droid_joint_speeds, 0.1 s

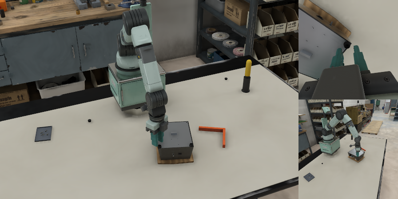R joints 11 46 8 106 -12 30 -24, 472 -68 121, -1 0 -100, 49 -87 0, 27. Camera 1723 -533 1198, -79 28 -54, 35 94 -3

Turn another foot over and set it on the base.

[0.04, -0.26, -0.10, 0.22, 0.02, 0.29, 0.08, 0.68]
